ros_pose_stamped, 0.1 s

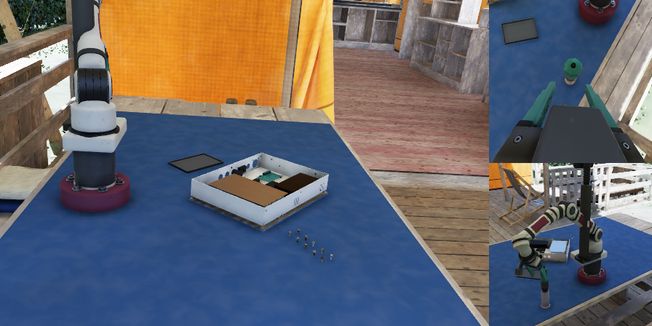R -80 395 200, 20 -40 -89, -91 -42 -2, 60. Camera 283 -1167 557, 7 93 -35, 100 -5 8
pose: {position: {x: -0.0796, y: 0.3948, z: 0.1999}, orientation: {x: 0.820, y: -0.524, z: 0.198, w: 0.117}}
gripper: {position: 0.0597}

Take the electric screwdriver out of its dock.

pose: {position: {x: -0.0782, y: 0.3926, z: 0.1895}, orientation: {x: 0.821, y: -0.525, z: 0.195, w: 0.116}}
